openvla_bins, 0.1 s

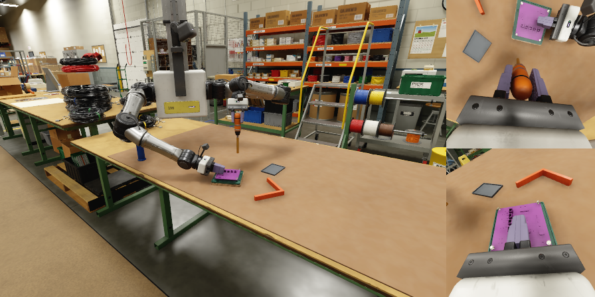R -7 99 1135, 96 27 -10, -19 34 -92, 0. L 70 -137 1183, -3 100 3, -99 -3 16, 31. Base. Camera 537, -2 -94 -35

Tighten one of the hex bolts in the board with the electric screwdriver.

128 129 128 128 128 128 1 128 128 128 128 128 128 1 128 128 128
